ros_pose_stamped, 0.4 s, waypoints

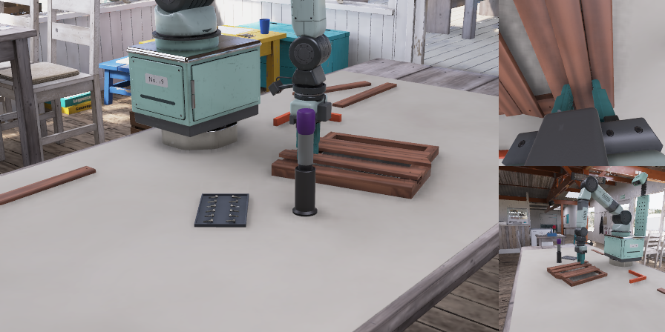R 356 -23 46, -1 -1 -100, 24 -97 0, 34. Camera 1287 -1265 583, -62 70 -34, 75 66 -1
pose: {position: {x: 0.3564, y: -0.0228, z: 0.0464}, orientation: {x: 0.993, y: 0.121, z: -0.004, w: 0.003}}
gripper: {position: 0.0343}

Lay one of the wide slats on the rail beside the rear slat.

pose: {position: {x: 0.3559, y: -0.0227, z: 0.0414}, orientation: {x: 0.993, y: 0.121, z: -0.004, w: 0.001}}
gripper: {position: 0.0244}
